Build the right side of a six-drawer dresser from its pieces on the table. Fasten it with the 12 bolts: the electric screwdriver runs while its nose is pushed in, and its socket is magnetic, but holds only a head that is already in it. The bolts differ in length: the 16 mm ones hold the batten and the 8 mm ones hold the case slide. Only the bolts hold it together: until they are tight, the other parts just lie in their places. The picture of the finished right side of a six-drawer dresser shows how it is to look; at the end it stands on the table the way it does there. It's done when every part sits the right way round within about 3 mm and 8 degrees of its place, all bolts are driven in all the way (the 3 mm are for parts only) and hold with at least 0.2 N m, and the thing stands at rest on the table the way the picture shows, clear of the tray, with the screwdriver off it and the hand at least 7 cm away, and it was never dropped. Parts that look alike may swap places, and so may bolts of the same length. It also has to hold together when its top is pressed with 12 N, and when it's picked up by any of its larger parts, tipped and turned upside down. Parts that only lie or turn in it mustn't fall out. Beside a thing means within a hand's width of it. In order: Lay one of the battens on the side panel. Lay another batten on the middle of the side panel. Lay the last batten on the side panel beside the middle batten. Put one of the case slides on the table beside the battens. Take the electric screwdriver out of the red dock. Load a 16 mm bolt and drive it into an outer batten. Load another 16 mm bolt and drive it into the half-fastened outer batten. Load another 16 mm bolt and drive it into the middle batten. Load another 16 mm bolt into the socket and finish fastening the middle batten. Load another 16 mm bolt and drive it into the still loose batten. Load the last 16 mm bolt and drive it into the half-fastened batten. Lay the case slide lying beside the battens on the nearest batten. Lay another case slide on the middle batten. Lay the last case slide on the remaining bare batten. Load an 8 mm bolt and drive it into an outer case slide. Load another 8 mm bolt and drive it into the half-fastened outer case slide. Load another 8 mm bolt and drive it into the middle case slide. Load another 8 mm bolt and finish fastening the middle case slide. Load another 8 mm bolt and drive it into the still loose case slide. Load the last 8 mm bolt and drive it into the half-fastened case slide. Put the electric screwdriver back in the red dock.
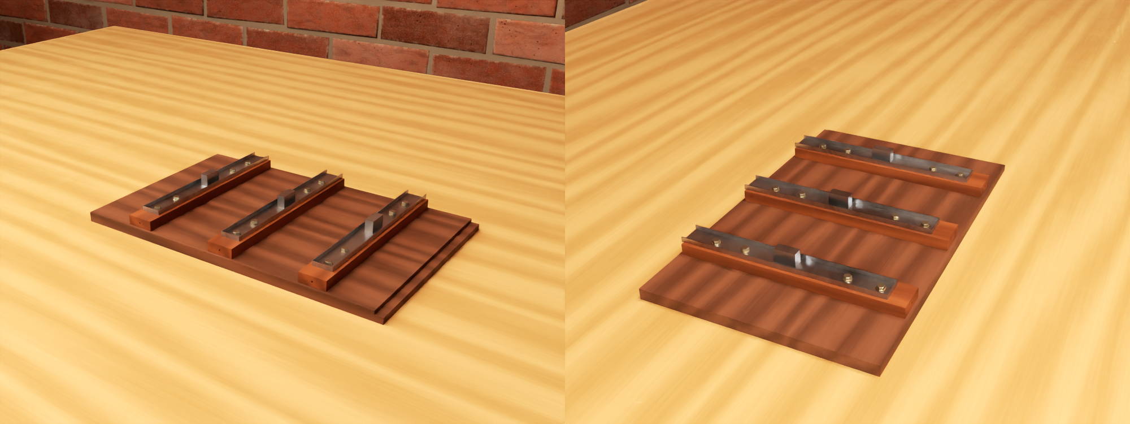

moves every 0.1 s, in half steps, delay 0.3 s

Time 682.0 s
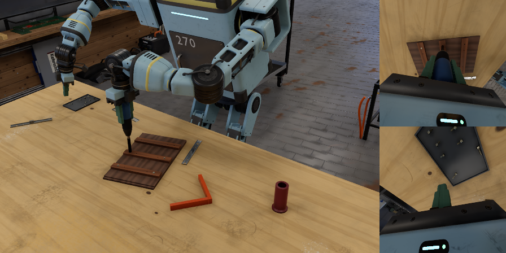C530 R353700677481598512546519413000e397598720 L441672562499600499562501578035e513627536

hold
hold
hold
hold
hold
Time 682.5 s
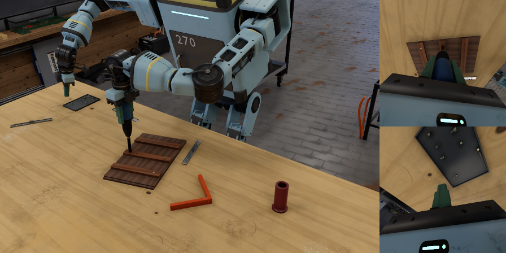C530 R352699677481597511546519413000e397598721 L441672562500600499562501578035e513626536

hold
hold
hold
hold
hold
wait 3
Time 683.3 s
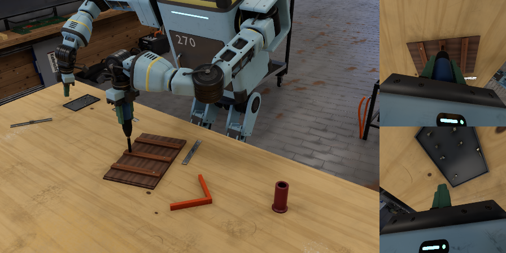C530 R352699677481597511546519413000e397598721 L441672562500600499563501578035e513626536

hold
hold
hold
hold
hold
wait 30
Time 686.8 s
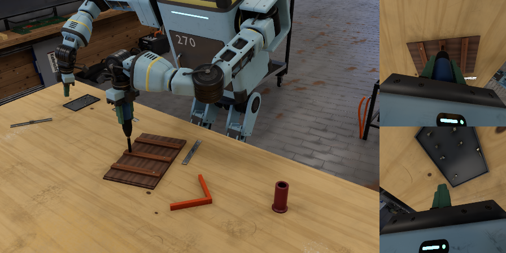C530 R352699677481597511546519413000e397598721 L441672562500600499563501578035e513626536

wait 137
R500500500500502500514
R500502498498506502507
R500502494494512506500
R502506492490524512500
R504508490486534520500
